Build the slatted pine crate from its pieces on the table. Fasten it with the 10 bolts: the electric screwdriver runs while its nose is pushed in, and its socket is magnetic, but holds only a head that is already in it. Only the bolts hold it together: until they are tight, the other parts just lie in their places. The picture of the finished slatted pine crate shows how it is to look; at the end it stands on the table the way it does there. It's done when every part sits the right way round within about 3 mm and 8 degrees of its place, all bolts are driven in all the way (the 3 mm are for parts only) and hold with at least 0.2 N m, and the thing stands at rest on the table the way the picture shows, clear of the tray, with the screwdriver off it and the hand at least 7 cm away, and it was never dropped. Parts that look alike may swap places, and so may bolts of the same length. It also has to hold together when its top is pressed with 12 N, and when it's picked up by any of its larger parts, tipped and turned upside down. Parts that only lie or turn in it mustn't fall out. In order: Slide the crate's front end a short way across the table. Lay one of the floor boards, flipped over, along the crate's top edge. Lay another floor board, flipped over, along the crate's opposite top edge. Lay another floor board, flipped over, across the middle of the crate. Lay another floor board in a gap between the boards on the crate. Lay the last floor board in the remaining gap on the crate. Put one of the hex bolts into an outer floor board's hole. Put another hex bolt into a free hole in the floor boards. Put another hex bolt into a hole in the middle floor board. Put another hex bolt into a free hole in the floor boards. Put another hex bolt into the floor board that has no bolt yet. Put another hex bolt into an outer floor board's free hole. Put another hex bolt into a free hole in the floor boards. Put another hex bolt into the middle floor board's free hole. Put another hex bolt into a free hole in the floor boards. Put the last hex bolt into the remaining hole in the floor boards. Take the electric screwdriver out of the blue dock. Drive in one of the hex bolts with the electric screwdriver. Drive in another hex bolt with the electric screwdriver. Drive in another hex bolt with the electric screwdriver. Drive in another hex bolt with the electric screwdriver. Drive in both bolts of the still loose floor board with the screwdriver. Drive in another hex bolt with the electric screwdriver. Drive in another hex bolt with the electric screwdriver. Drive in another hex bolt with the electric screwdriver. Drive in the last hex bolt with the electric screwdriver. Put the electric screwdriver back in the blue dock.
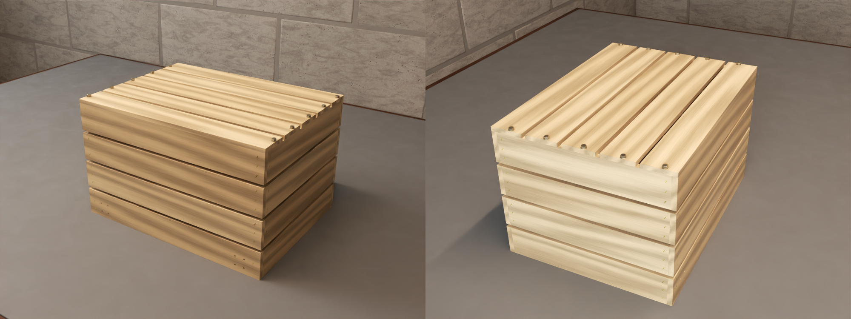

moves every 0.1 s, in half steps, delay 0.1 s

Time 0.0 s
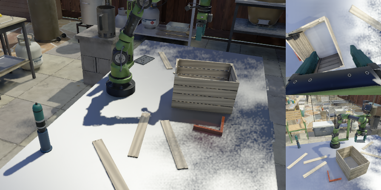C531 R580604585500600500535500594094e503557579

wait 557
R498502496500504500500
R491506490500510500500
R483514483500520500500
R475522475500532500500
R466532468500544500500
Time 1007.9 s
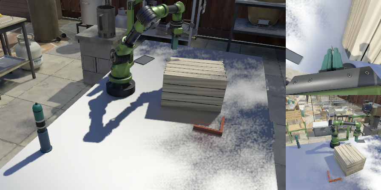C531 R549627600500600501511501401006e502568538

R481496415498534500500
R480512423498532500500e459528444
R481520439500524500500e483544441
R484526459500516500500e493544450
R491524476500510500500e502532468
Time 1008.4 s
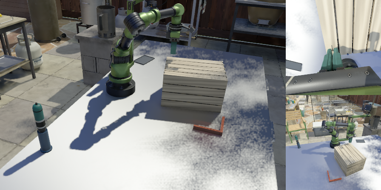C531 R544630581500600501485501401006e493576523

R497516490e509524481
R500510498
R500504500
hold
hold
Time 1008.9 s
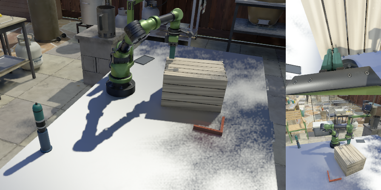C531 R544633580500600501484501401006e494579520

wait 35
R500502500
R500508500
R500514502
R500516502
R500514500
R500510500
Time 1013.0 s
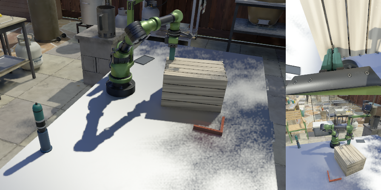C531 R544636580500600501484501401006e495580520

R500508500500500500514
R500506500500500500507
hold
hold
hold
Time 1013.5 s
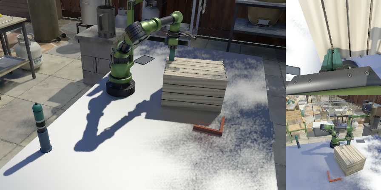C531 R544636581500600501484501401011e495580520

hold
hold
hold
hold
hold
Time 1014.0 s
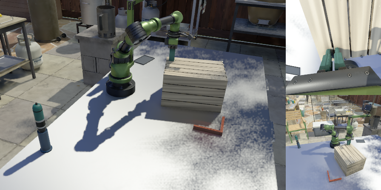C531 R544636581500600501484501401012e495580520

hold
hold
hold
hold
hold
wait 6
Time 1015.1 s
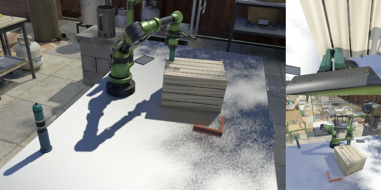C531 R544636581500600501484501401012e495580520

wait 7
R500502500
R502500498
R508500496
R510502495
R506504498
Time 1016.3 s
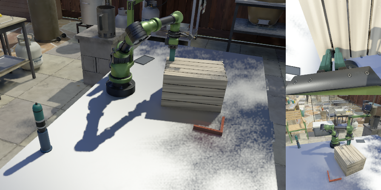C531 R545636580499600501484501401013e495580520

R504506498
R504506498500500498487
hold
hold
hold
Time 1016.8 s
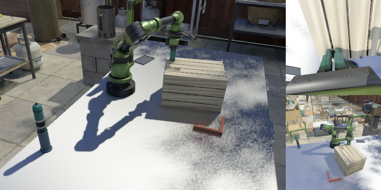C531 R545636580500600501484501401006e495580520

hold
hold
hold
hold
hold
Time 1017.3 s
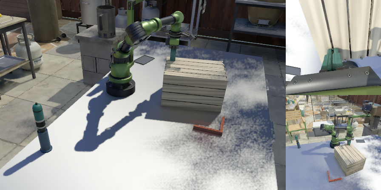C531 R545636580500600501484501401005e495580520

hold
hold
hold
hold
hold
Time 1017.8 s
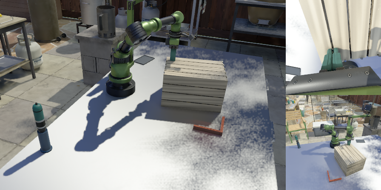C531 R545636580500600501484501401005e495580520

hold
hold
hold
hold
hold
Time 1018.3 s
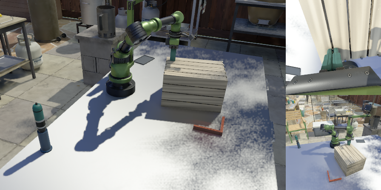C531 R545636580500600501484501401005e495580520

hold
hold
hold
hold
hold
hold
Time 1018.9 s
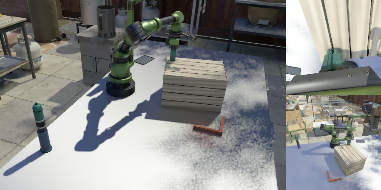C531 R545636580500600501484501401005e495580520

R502502500
R502498500
R502492502e504502500
R500486502
R500482500
R498480500
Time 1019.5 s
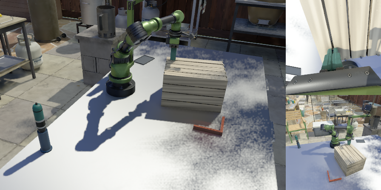C531 R546634580500600501483501401005e495579521

R498486500
R496492502
R490494507
R483496511
R475498515e500506496
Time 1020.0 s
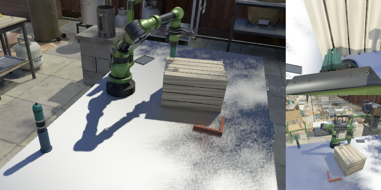C531 R543631582500600501484501401005e494578521

R473498518e509516489
R473498518e515520489
R479498517
R485498513
R490500509
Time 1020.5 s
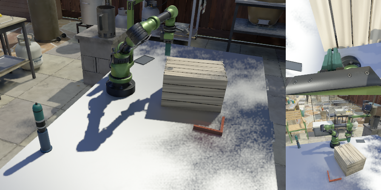C531 R537630586500600501483501401005e496581520

hold
hold
hold
hold
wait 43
R498504500502500502500
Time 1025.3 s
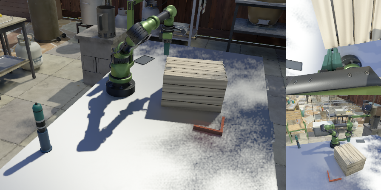C531 R537631586500600501484501401005e496581520

R496508500
R496508500
R496506498
hold
hold
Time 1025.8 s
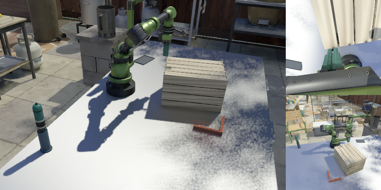C531 R536632586499600502484502401005e496582519

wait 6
R502502500
R502504500
R502504502
hold
R500504502
R498506500
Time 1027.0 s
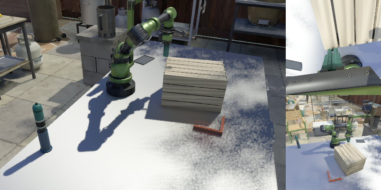C531 R536633586499600502483502401005e497582519

R498510500
R498512500
R500500500500500500500
hold
hold
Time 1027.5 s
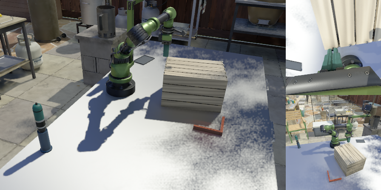C531 R536633586500600502483502401005e497582519

hold
hold
hold
hold
hold
hold
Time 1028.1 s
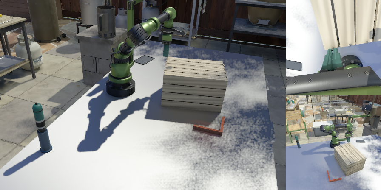C531 R536633586500600502483502401005e497582519

hold
hold
hold
hold
R500502500
R500504500
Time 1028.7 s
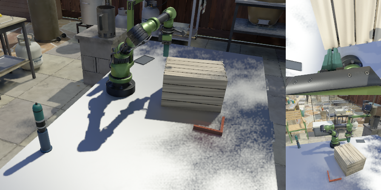C531 R536633586500600502483502401005e497582519

R500506500
R500510500
R500512500
R500500500
hold
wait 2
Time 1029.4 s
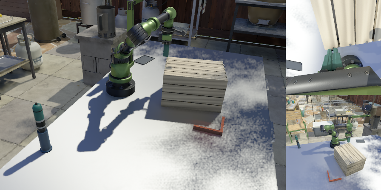C531 R536633586500600502483502401005e497582519

hold
hold
hold
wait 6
R500502500
R500504500
